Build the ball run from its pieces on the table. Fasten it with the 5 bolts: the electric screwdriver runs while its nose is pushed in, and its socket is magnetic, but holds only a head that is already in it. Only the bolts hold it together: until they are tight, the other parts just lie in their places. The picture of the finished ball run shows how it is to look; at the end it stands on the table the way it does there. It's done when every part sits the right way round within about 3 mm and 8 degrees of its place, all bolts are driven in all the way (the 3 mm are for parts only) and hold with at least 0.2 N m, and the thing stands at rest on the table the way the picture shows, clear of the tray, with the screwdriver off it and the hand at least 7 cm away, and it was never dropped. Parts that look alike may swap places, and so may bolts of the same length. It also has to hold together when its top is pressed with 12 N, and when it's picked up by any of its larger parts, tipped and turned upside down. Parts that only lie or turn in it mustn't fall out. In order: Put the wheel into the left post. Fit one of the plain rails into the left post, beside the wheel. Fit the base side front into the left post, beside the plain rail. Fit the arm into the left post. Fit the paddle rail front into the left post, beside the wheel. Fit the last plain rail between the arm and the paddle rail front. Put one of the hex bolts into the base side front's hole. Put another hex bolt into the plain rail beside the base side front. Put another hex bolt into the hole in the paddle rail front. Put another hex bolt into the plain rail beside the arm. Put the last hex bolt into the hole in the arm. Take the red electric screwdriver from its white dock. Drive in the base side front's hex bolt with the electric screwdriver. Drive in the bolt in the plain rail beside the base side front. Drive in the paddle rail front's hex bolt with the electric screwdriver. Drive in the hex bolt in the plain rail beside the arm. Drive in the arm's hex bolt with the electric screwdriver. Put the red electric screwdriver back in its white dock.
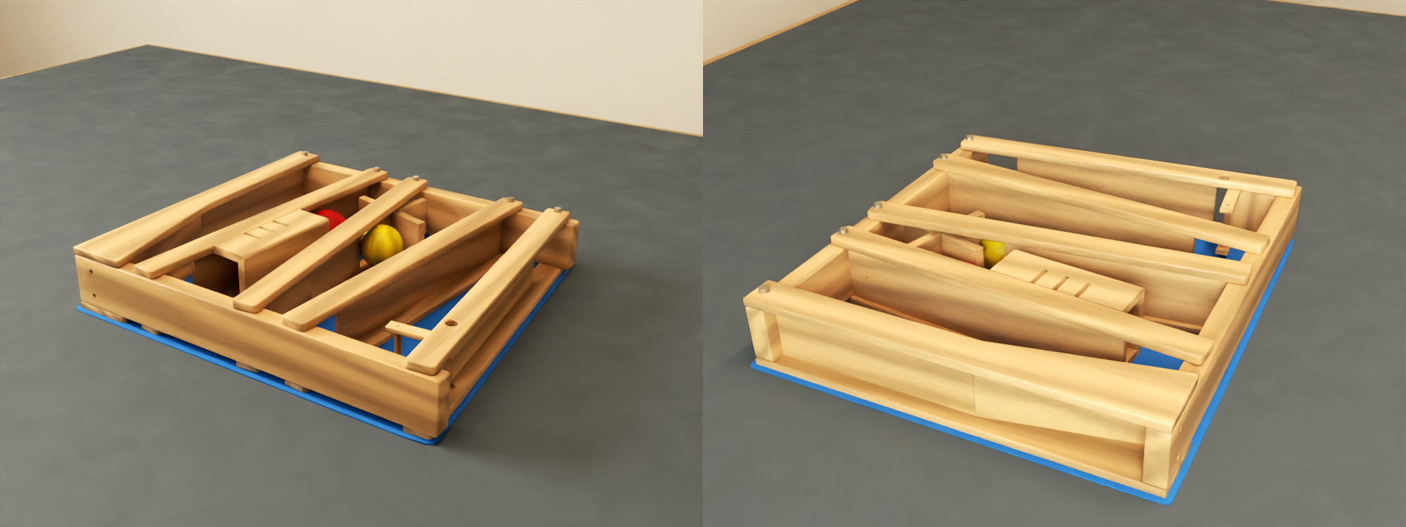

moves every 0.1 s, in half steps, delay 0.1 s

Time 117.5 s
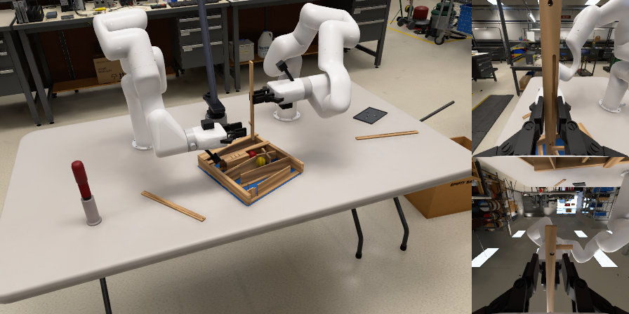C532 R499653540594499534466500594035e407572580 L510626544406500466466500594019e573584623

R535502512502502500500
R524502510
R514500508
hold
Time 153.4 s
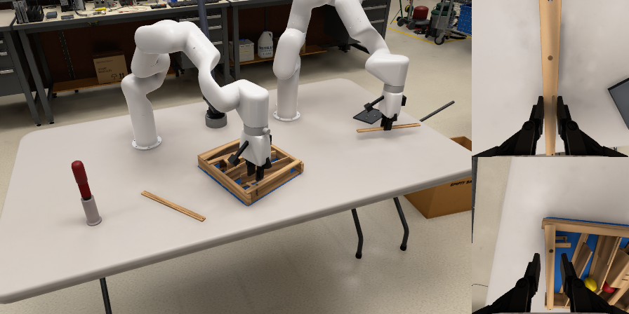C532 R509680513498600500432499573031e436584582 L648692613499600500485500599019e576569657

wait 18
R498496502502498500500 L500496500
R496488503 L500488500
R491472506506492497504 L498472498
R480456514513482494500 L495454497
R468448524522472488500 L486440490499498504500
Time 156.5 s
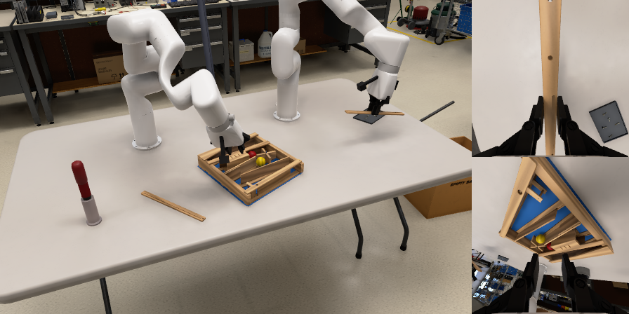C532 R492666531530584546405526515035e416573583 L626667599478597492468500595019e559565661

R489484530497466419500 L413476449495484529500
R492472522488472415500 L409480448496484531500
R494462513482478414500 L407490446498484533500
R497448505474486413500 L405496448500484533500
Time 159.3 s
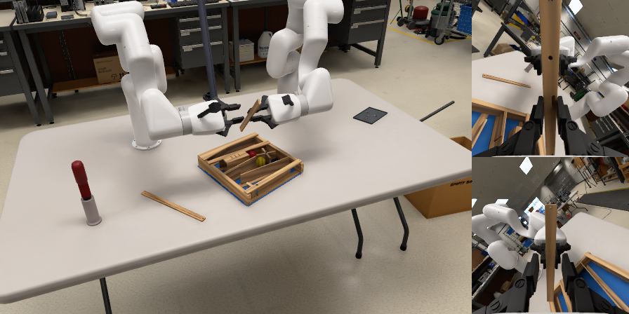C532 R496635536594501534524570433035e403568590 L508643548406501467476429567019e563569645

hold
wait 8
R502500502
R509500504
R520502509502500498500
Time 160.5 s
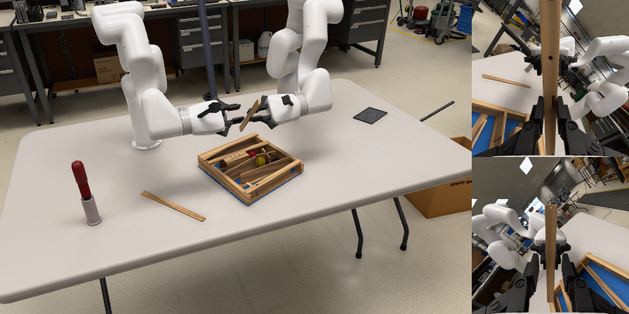C532 R496635536594501534524570433035e403568590 L508644548406500467476429567019e563569645

R530500511502502498500
R537500512
R537498512
R528500507
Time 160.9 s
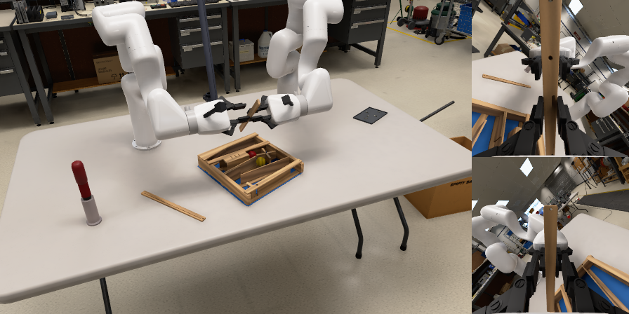C532 R502635538594499533524571433035e404568589 L508644548406500467476429567019e563569645

R514498501
R509500504
hold
hold
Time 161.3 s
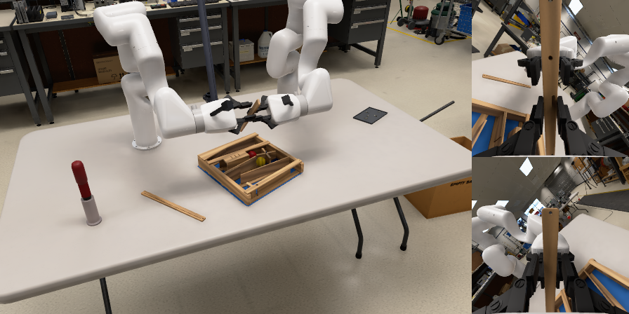C532 R506635539594499533524571433035e405568589 L508644548406500467476429567019e563569645

hold
R500498498500500500474
hold
R500500500
hold
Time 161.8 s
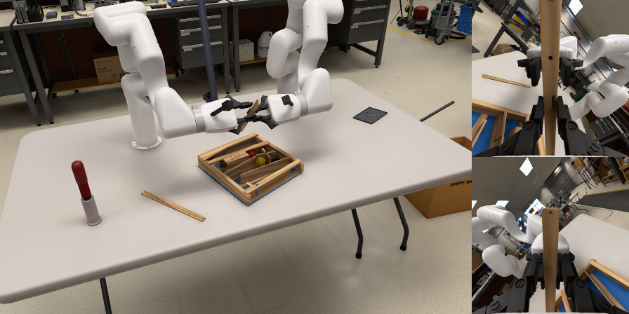C532 R506635539594499533524571433033e405568589 L508644548406500467476429567019e563569645

hold
R500500500
hold
hold
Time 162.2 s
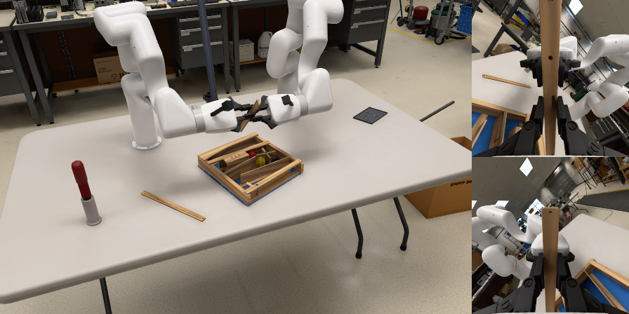C532 R506635539594499533524571433019e405568589 L508644548406501467476429567019e563569645

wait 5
L500500500500500500516
hold
hold
hold
hold
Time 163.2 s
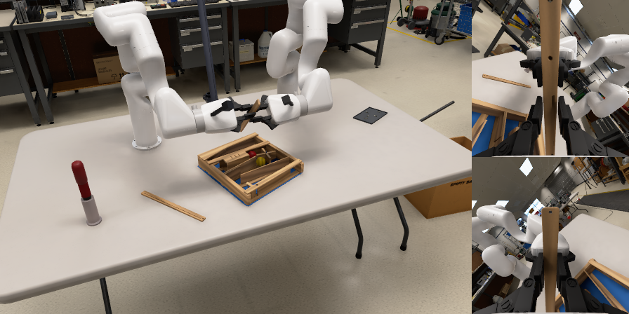C532 R506635539594499533524571433019e405568589 L508644548406501467476429567028e563569645

hold
L502500500
L508498501
L521498504
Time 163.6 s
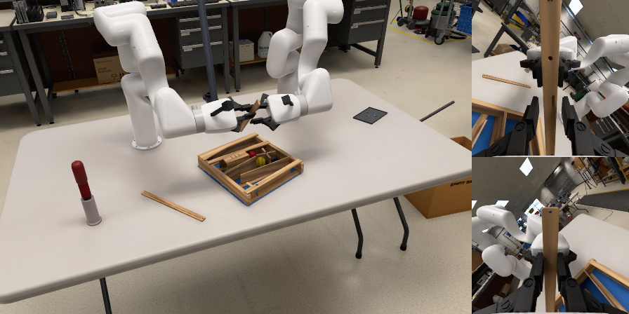C532 R506635539594499533524571433019e405568589 L508644548406501467476429567035e563569645

L541500511
L558502518
L574500525
L576500529
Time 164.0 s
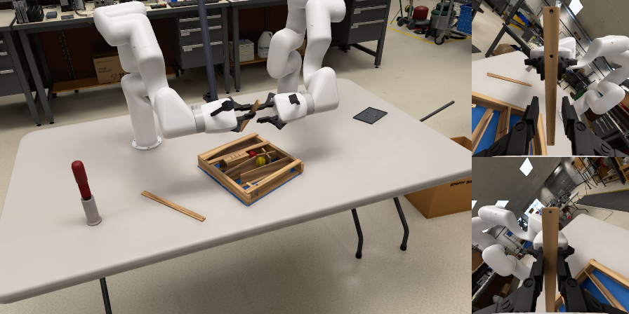C532 R506635539594499533524571433019e405568589 L515643551406501466476429566035e564568647

L557500522
L537500513
L515500505
L506500501
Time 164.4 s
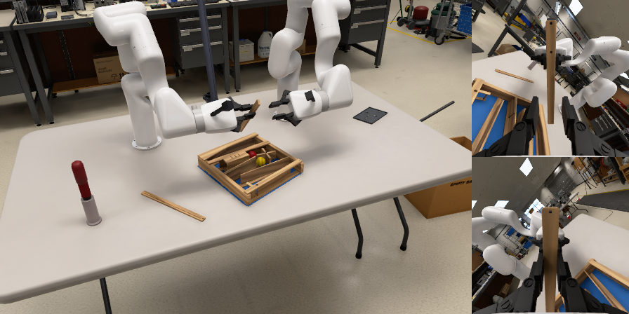C532 R506635539594499533524571433019e405568589 L528643555406501466476429566035e566568649

hold
hold
hold
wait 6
R500504502498498502500 L505500503502500498500
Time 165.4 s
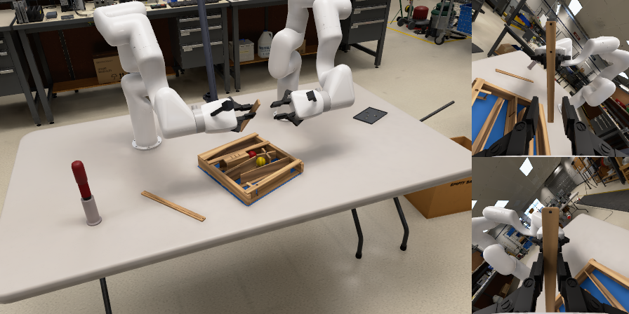C532 R506635539594499533524571433019e405568589 L529643555406501467476429567035e566568649

R505510505496492509500 L516500507502500491500
R509524515490482522500 L535502514507500482500
R511538526484472535500 L555506522511500472500
R513550536476462545500 L571508530513500461500
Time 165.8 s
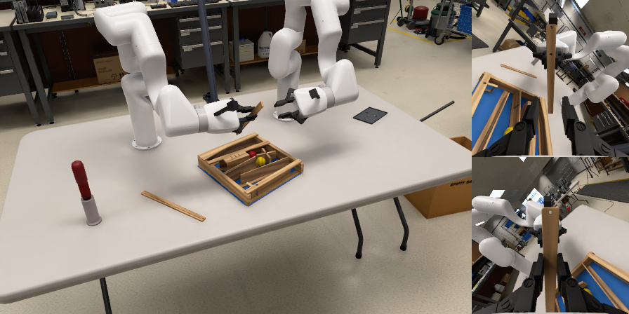C532 R507639541591511541523570432019e406569588 L534644557406510467470429564035e563567651

R516560542465454553500 L586508537515500450500
R516566542457450555500 L593510540519500448500
R516568542453448551500 L599510541520502445500
R515568540448450548500 L595512543520502445500
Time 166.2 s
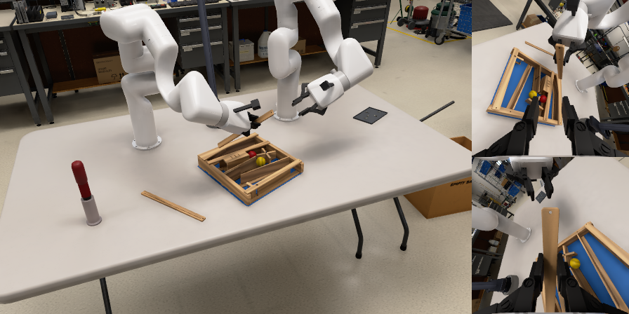C532 R510652549562552559523559423019e410570586 L551646565416545470446437556035e553564659

R515564540443450543500 L592510546518502444500
R515562540438450538500 L589510551520502443500e449502520
R516564542435450532500 L587510553520500445500
R516568542434450526500 L587508555520500443500
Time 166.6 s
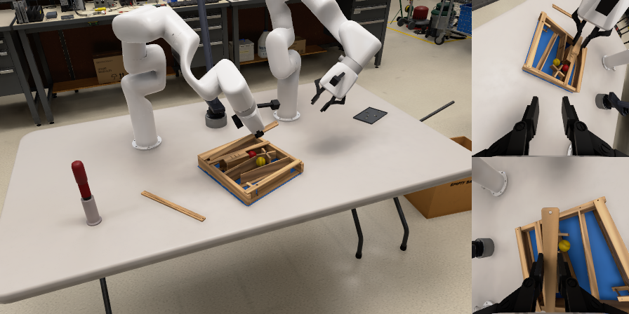C532 R513665557522587545539534415019e418572587 L571648575440577479425455548035e544564665

R513568538437452520500 L588508559520502443500
R511566528445458512500 L587504561520502443500
R510562521458470506500 L580506558520500445500
R506556513472480503500 L572504548519500450500e450514505
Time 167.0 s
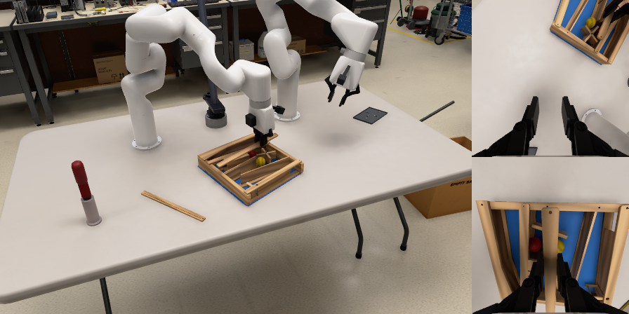C532 R516679564502600509563506423019e424573592 L589650588474596490412480544035e534566668

R503548508486490501500 L558506538515500461500
R500532502 L537506526509502474500
R498520500498500500500 L521504514505502485500
R498510502 L507502505
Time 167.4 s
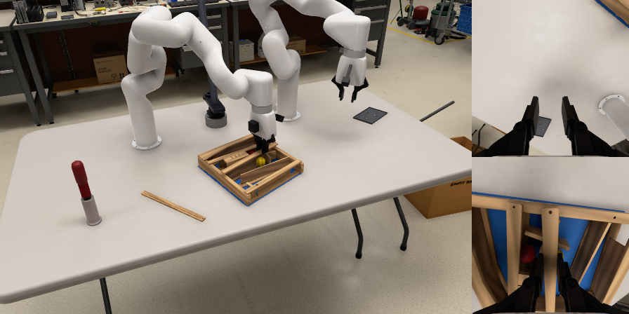C532 R517688565501600500568500427019e428575593 L600651595498600499410498543035e526568669

L502500502502500498500
hold
hold
R500500500
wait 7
R498502502
R497504505498500502500
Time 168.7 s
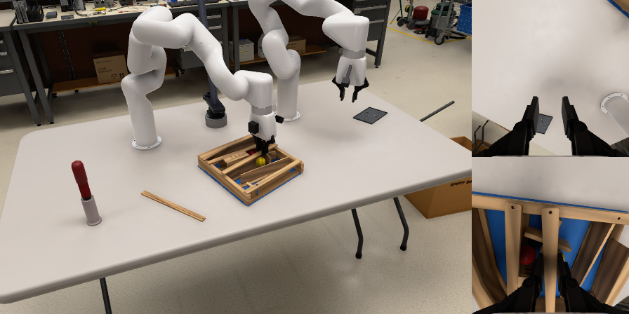C532 R517688565501600500568499427019e429575593 L600651595499600500410500543035e526568669

R497504505
R500504502
hold
R500504500
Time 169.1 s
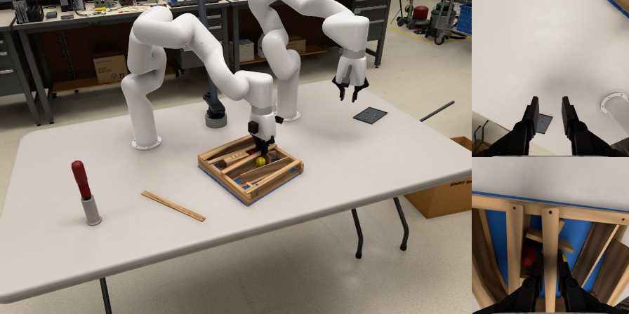C532 R517689566500600499568499427019e429575593 L600651595499600500410500543035e526568669

hold
hold
R500502500
hold
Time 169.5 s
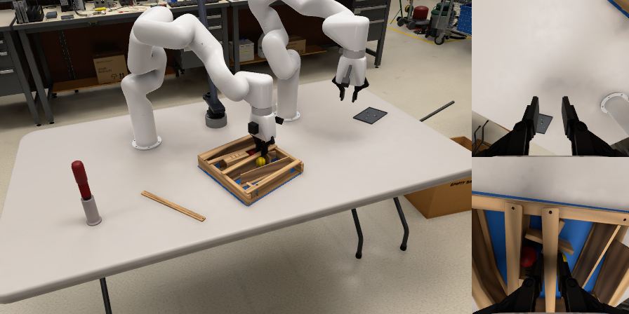C532 R517690566500600499568500427019e429575593 L600651595499600500410500543035e526568669

R500502500
R500502500
R500504502
R498504502
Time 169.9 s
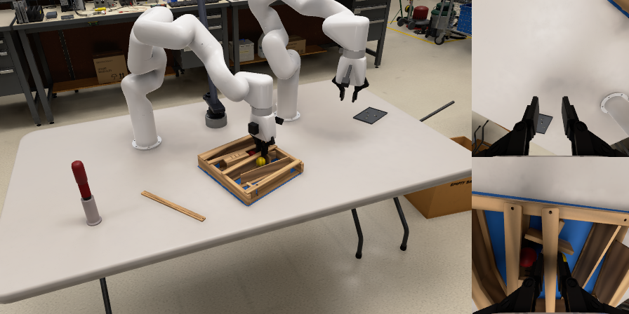C532 R517690566500600499568499427019e430575593 L600651595499600500410500543035e526568669

hold
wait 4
R498504500
R500506500
hold
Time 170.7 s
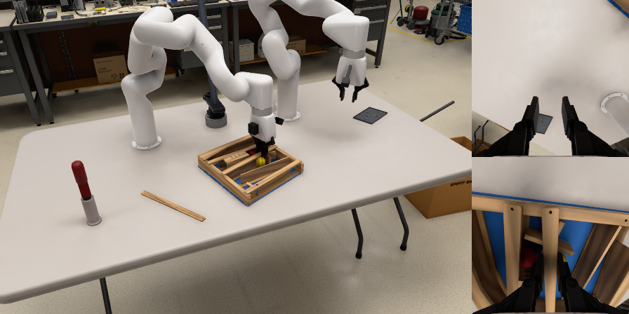C532 R517690566500600499568499427019e430575593 L600651595499600500410500543035e526568669

R502506498500500502500
hold
R504508497
R502506498
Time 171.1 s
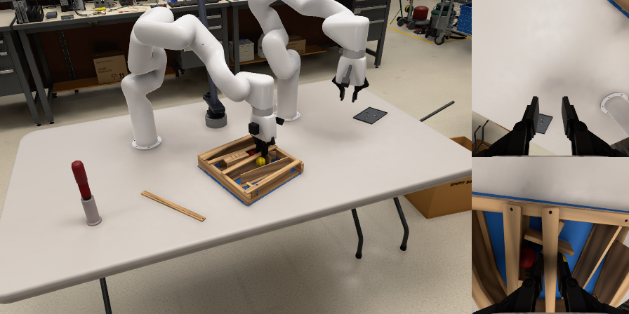C532 R517690566499600499568500427019e430576592 L600651595499600500410500543035e526568669

R500506500
R496506503
hold
R494506503
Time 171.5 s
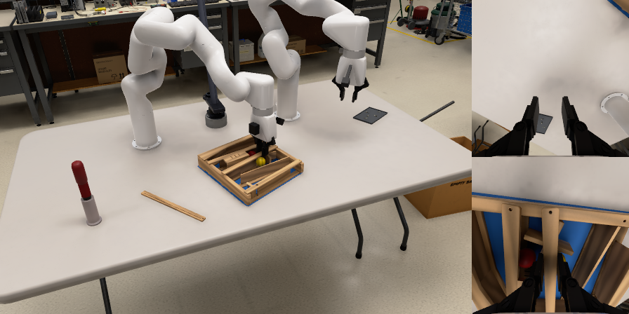C532 R517690566499600499568500427019e430576592 L600651595499600500410500543035e526568669

R495506505
R495508505
hold
R495506505
R493508505
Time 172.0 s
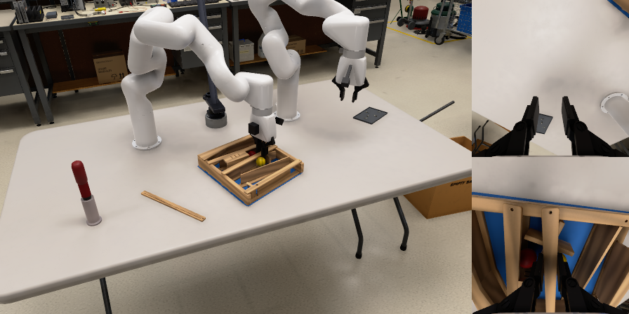C532 R517690566499600499568499427019e430575593 L600651595499600500410500543035e526568669

hold
R491508508
R493510505
R494510503
R496512501
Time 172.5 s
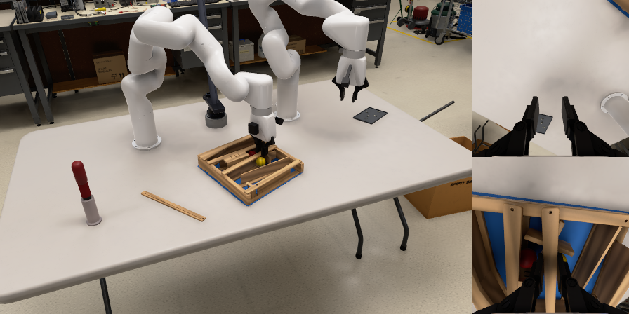C532 R517690566500600498568499427019e430575593 L600651595499600500410500543035e526568669

R496512499502502500500
R497510496
R499510494504502499500
R497508494
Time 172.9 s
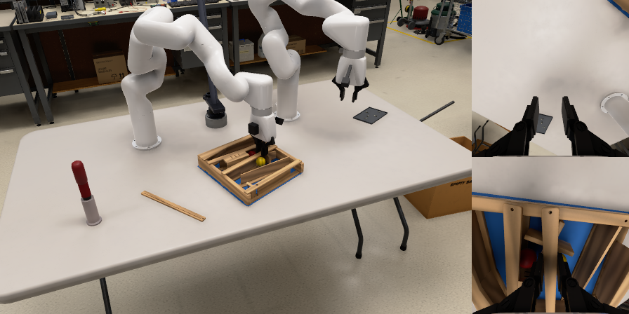C532 R517690566500600499568499427019e430575593 L600651595499600500410500543035e526568669

R495508497502500498500
R492504499
R492504499502500500500
R492506499502500500500
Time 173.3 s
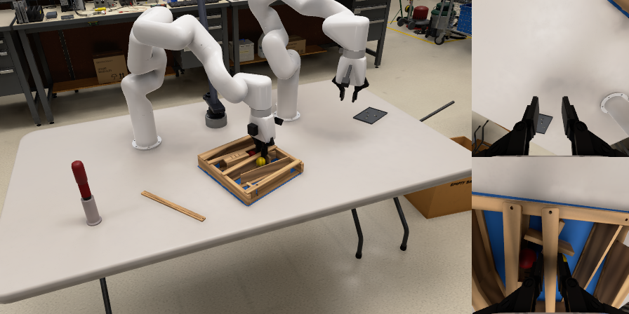C532 R517691566501600500568499427019e429575592 L600651595499600500410500543035e526568669

R493506497
R495508497
R496510499
R496510501
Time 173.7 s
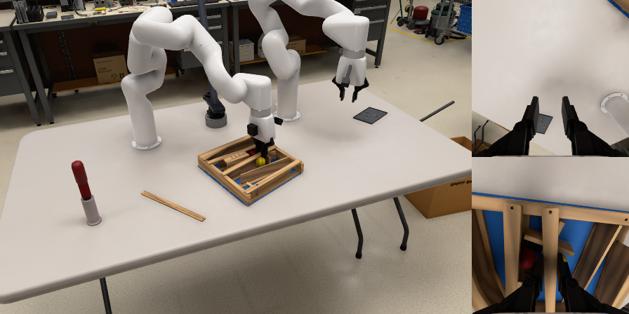C532 R517691566502600501568499427019e429575592 L600651595499600500410500543035e526568669

R496508503
R495508505500500502500
hold
R493508507
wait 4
Re493504475
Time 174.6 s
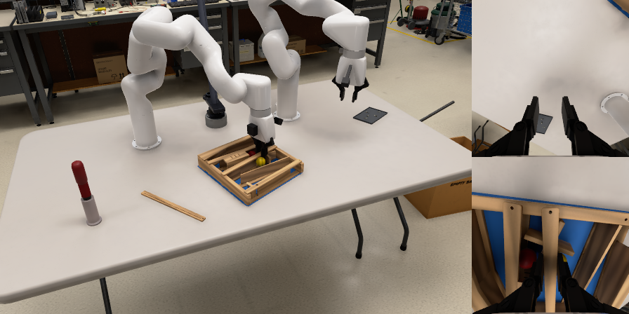C532 R517691566502600500568499427019e429575592 L600651595499600500410500543035e526568669

hold
hold
hold
hold
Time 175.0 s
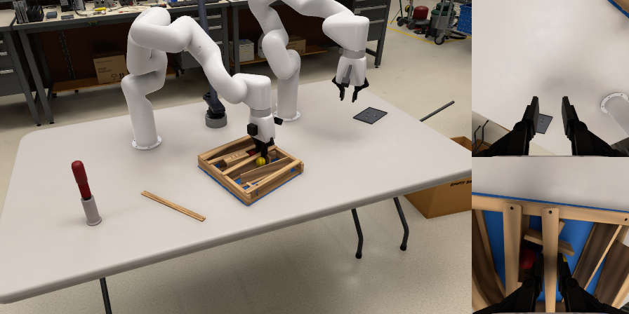C532 R517691566502600500568499427019e428575589 L600651595499600500410500543035e526568669

hold
R497508505
R498508502500500502515
R498508502500500502512
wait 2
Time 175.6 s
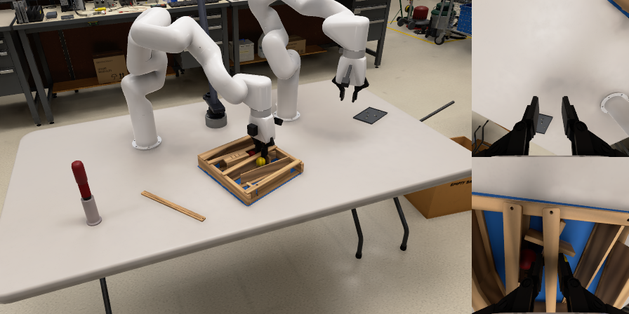C532 R516691566501600500568500427027e428576589 L600651595499600500410500543035e526568669

hold
R500500500
R500498500
R500486500
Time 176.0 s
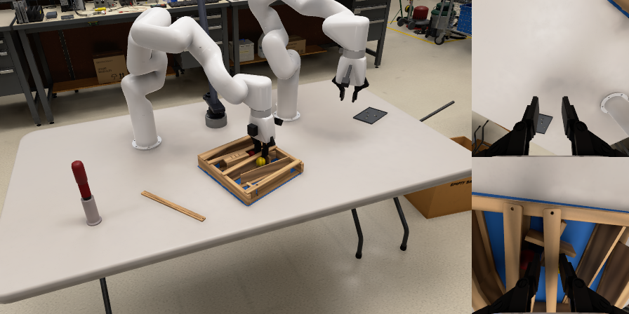C532 R516691566501600500568500427031e428576589 L600651595499600500410500543035e526568669

R500472498
R502458498
R500456500
R502460498
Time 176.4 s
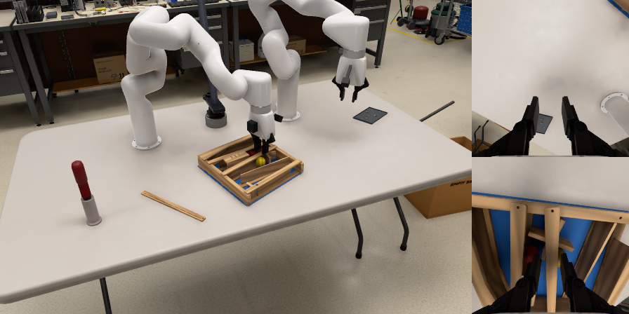C532 R516687566501600500568500427031e426574590 L600651595499600500410500543035e526568669

R502472498
R500484498
hold
hold
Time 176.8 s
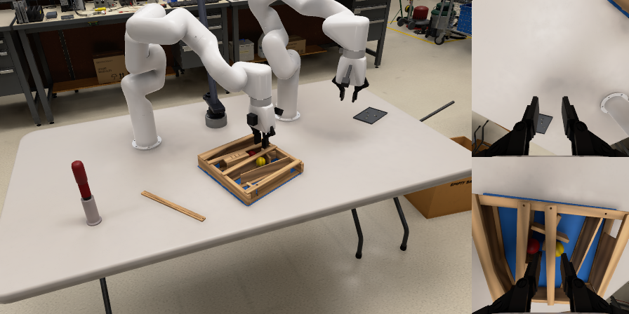C532 R516680566501600500568500427031e424573592 L600651595499600500410500543035e526568669

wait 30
R500500500500500500504
R495498493500504500500
R487496484500508500500
R471496465500518500500
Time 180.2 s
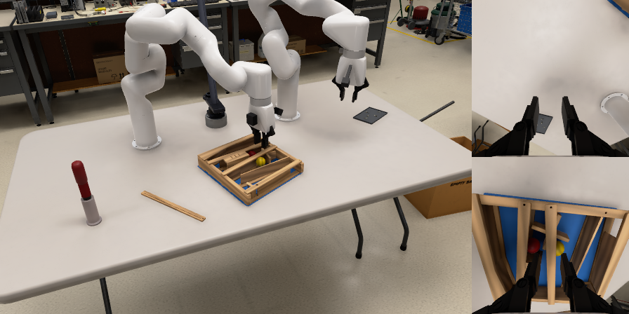C532 R516680565501600500567500425033e424572592 L600651595499600500410500543035e526568669

R460498448500528500500
R446498427500538500500
R436498418500540500500
R433496413500542500500
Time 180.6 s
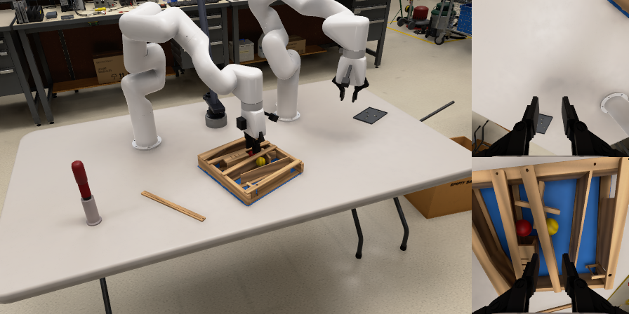C532 R506680553501600500549500413035e420571592 L600651595499600500410500543035e526568669

R433496413500544502500
R436498416500544500500
R434500419500544500500
R427504422500542500500
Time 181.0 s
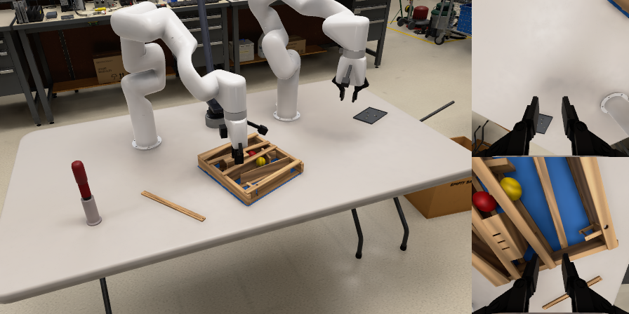C532 R492679535501600500519500402035e416570591 L600651595499600500410500543035e526568669

R425502424500542500500
R419502423500544500500
R419500425500544502500
R420500429500542502500
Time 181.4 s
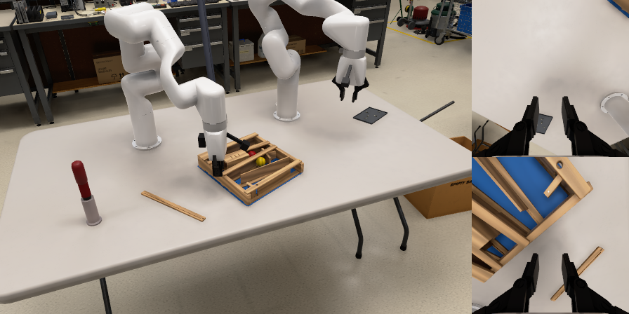C532 R476679519501600500488500401035e413570589 L600651595499600500410500543035e526568669

R418500428500544500500
R418506432500544500500
R426512440500540500500
R440524452500530500500
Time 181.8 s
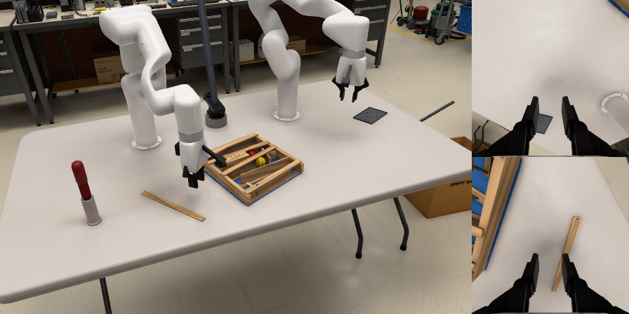C532 R460680504500600500458500409035e410570586 L600651595499600500410500543035e526568669

R454532460498524500500
R478538478500514500500
R492538491
R495530497
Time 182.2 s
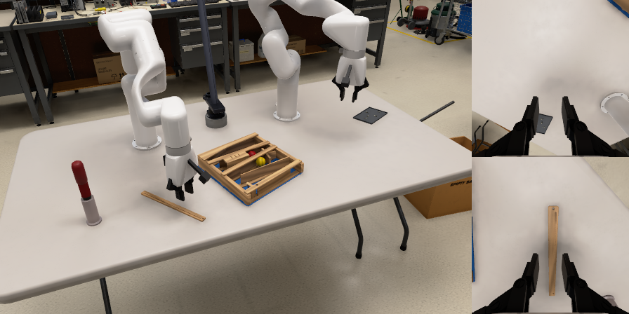C532 R451687497500600500445501417035e410573580 L600651595500600500410500543035e526568669

R500520502
R500506500
R500502500
hold
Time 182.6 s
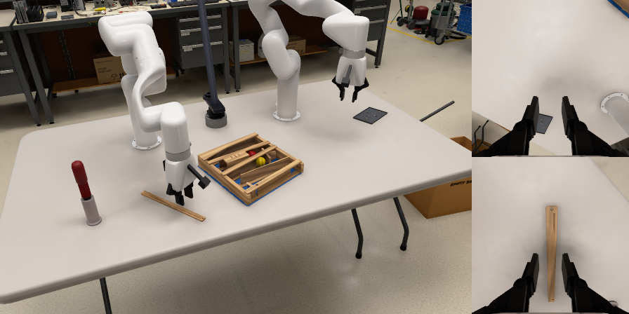C532 R451690497500600500445500417035e411574578 L600651595499600500410500543035e526568669

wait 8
R498502500
R491510506
R480518514
R468528522
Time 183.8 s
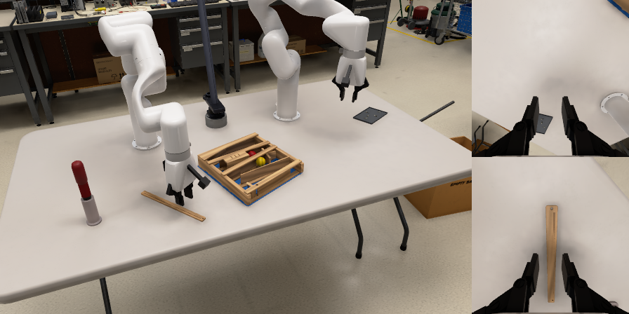C532 R451691498500600500445500417035e411574578 L600651595499600500410500543035e526568669

R463530521498500500500
R463536521
R474532515
R486526511
